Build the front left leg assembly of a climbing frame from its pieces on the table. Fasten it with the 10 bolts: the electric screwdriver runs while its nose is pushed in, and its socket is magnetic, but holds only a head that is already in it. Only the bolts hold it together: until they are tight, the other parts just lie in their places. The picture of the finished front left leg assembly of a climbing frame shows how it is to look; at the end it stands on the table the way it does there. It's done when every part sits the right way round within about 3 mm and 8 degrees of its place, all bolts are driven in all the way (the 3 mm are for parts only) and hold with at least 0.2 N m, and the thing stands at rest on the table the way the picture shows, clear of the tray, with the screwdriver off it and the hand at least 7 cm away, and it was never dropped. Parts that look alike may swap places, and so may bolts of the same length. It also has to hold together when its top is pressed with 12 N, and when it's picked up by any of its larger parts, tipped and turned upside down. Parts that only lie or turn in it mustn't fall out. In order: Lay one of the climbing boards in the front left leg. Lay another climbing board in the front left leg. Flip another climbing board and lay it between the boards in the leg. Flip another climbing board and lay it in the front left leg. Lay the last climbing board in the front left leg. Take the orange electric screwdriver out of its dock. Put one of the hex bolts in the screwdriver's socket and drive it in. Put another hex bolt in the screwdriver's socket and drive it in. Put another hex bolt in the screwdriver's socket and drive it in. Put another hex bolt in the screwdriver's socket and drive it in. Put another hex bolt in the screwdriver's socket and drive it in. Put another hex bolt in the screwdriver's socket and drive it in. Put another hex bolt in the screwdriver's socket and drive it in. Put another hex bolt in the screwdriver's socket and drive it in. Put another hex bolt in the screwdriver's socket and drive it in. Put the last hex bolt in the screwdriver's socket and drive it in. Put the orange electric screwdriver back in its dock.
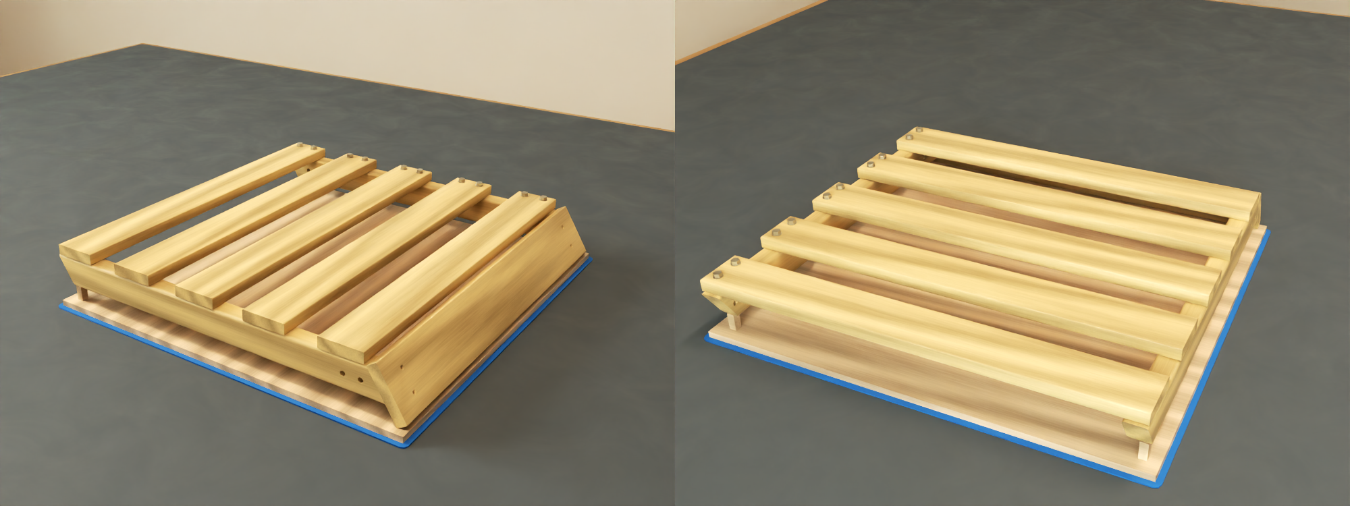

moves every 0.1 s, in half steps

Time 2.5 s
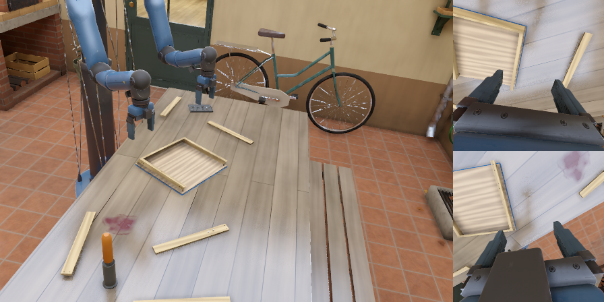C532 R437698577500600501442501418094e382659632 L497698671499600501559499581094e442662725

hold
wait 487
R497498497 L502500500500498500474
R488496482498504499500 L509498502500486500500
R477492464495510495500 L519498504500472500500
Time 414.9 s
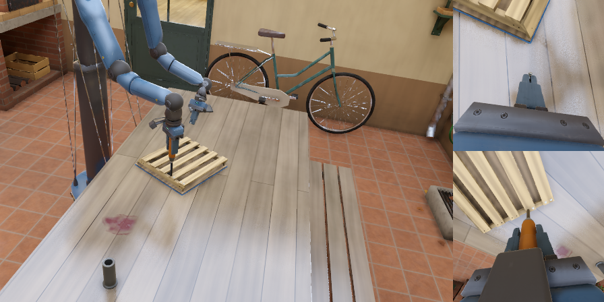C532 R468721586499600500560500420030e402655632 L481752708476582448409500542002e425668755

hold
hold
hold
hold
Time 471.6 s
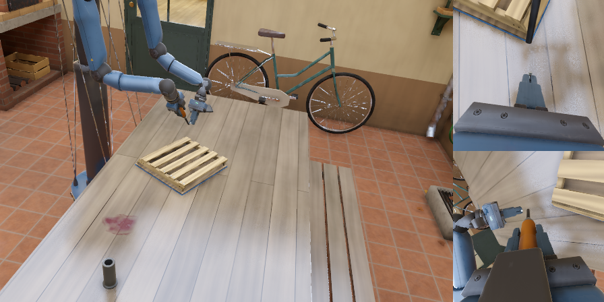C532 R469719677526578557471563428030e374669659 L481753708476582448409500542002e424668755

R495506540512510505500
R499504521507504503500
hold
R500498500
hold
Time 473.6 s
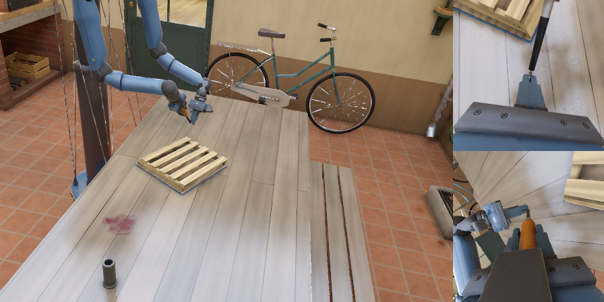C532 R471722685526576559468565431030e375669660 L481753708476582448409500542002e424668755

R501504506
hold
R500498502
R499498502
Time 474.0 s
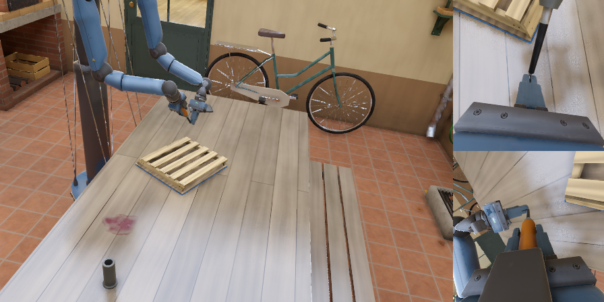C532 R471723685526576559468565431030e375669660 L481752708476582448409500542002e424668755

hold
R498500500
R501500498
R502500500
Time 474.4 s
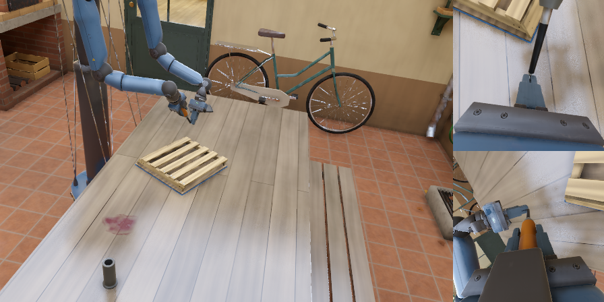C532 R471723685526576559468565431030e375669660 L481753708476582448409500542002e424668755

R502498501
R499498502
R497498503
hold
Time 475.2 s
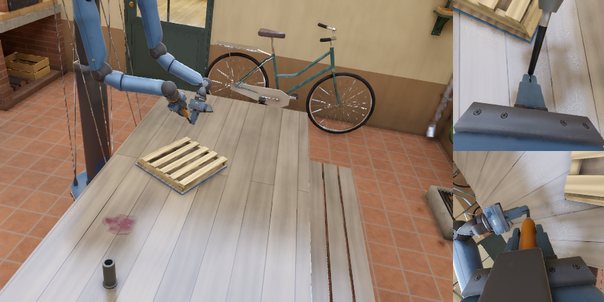C532 R471723686527576559463565434030e375669660 L481752708476582448409500542002e424668755

R500498500492478485500
R498498500495484489500
R498498500501504504500
R498498500504510507500
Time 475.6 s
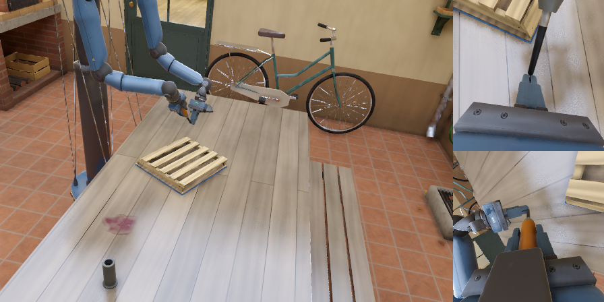C532 R471723686527576559469565431030e375669660 L481752708476582448409500542002e424668755

hold
R500498500500500502500
hold
hold
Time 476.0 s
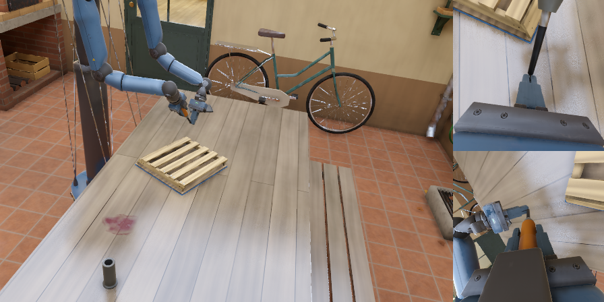C532 R471723686527576559467565431030e375669660 L481753708476582448409500542002e424668755

hold
hold
hold
hold
hold
R498498500
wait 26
L500500500500500500514
L500500500500500500507
hold
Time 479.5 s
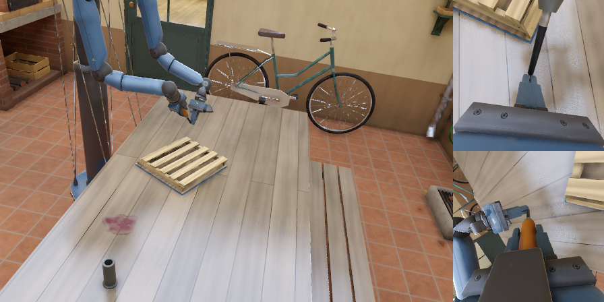C532 R471723686527576559467565431030e375669660 L481753708476582448409500542002e424668755

hold
L499500504
L507494519501504494500
R499496496 L516490541501508487500
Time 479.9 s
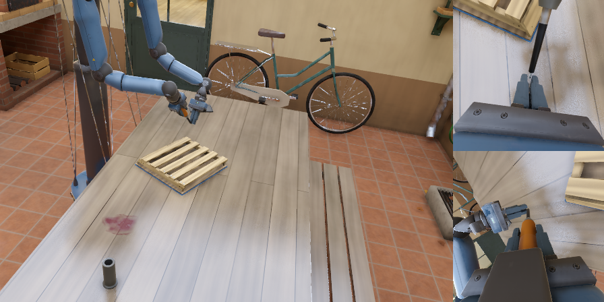C532 R471723686526576559467565431030e375669660 L482752710477583449410502543007e424668755

R496484484500498498500 L523500571505514476500
R495470470495496497500 L528512592509520467500
R502470448487488491500 L526514603512526462500
R512476427478480487500 L522512608514528464500
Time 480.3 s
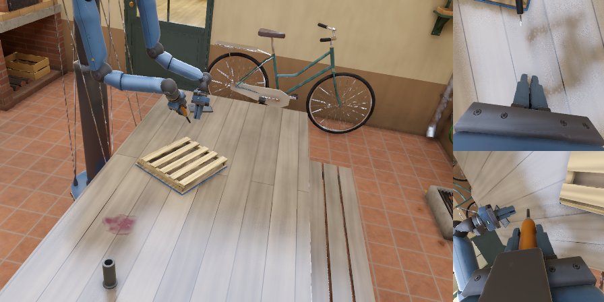C532 R471719679526578557473562427030e375669659 L487753728489589456419518556007e419669759

R517478414474476486500 L516512609519528467500
R517480408472472486500 L510510611521530468500
R514480404470470487500 L504508610522532472500
R509476399469470489500 L497506610525532476500
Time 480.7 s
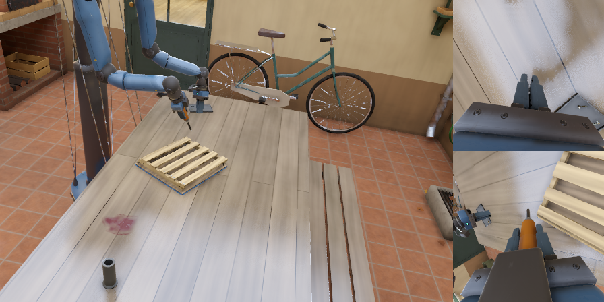C532 R474715659525586545495547412030e382668656 L490755752502595469440526575007e413670760

R504472396469470491500 L489502611528532479500
R502472395470470493500 L481498611528532481500
R493478395470470497500 L473496609529534485500
R483484395471470499500 L468496606531534491500
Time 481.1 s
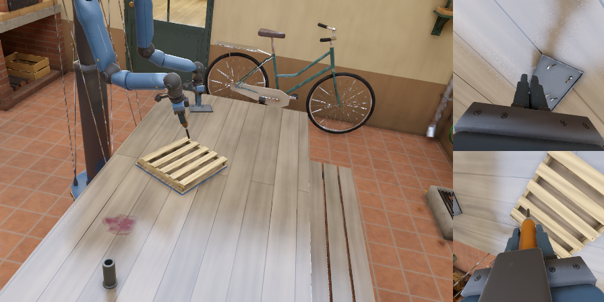C532 R474710637521593530518526405030e388665650 L486755776511599487464516592007e407670760

R474492397472468503500 L468500590529530493500
R464500402471468507500 L473504570524524496500
R457504403471468509500 L482516543514514499500
R451504405474466512500 L491524521508506500500
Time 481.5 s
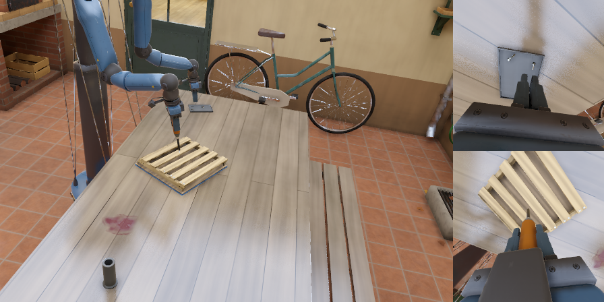C532 R468709617513598516537510408030e390664645 L481755791513599501480502598007e404670758

R451502413478468513500 L497516507
R455502424483472514500 L500504502
R464508445488478511500
R476512467491486506500
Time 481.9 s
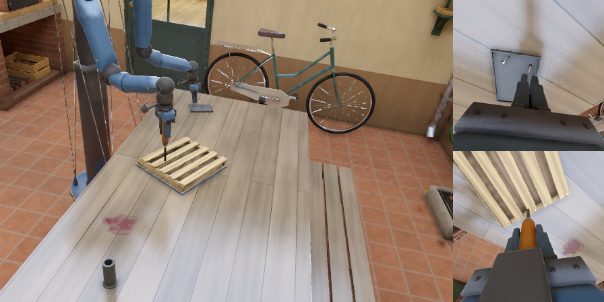C532 R458711600502600503557502418030e391663642 L480758792513599503482500598007e404670758

R489508486495494503500
hold
R500498500
hold
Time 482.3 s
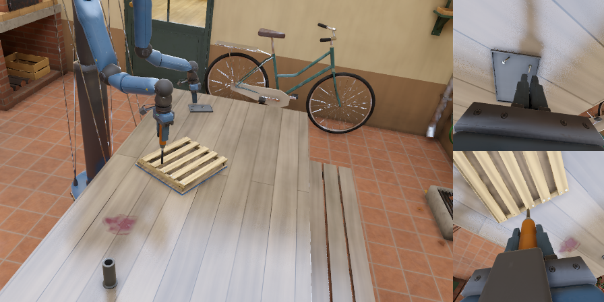C532 R456712597499600500560500420030e390663641 L480758792513599503481499598007e404670758

hold
hold
hold
hold
hold
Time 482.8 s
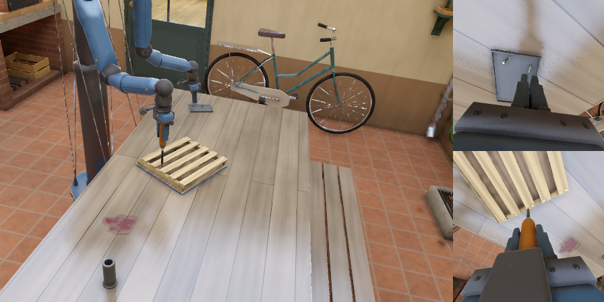C532 R456712596499600500560500420030e390663641 L480758792513599503481499598007e404670758

hold
hold
hold
hold
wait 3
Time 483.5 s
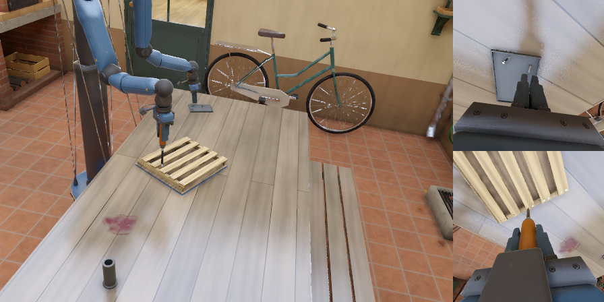C532 R456712596499600500560500420030e390663641 L480758792513599503481499598007e404670758

hold
hold
hold
hold
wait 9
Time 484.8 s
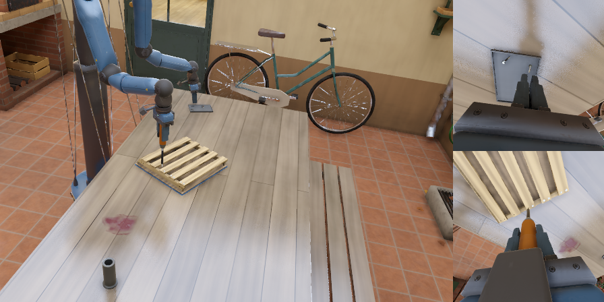C532 R456712597499600500560500420030e390663641 L480758792513599503481499598007e404670758

hold
hold
hold
L500502500
R498506499 L500514500500498500500
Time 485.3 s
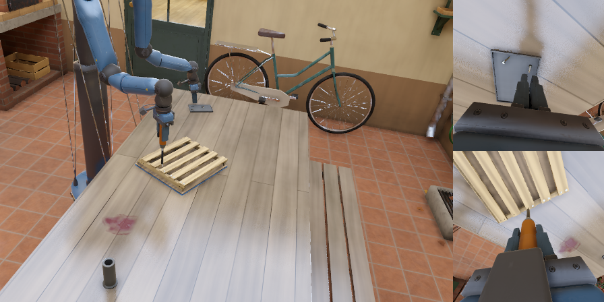C532 R456712597499600500560500420030e390663641 L480759792513599503481499598007e404670758

R498514499 L500522500
R498514499 L500526502500498500500
R500508500 L500524502
R498504500 L500516500
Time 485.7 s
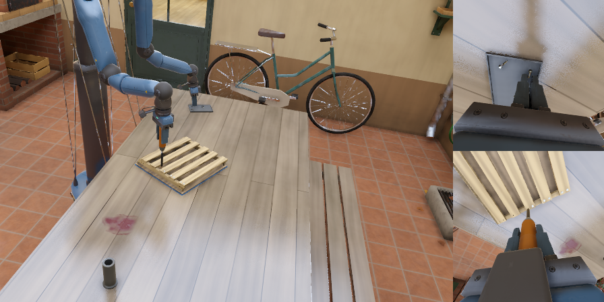C532 R455716596499600500560500420030e390663641 L480764792512599503480499598007e407670760

R498502500 L500510500
hold
L498502500
R500498500
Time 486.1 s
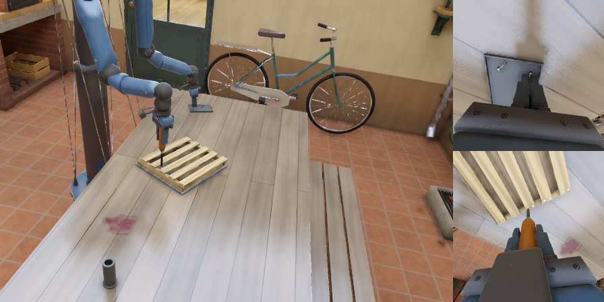C532 R455716596499600500560500420030e390663642 L480765792513599503480499598007e407670760

L500502500
R500498502
R500500502
hold
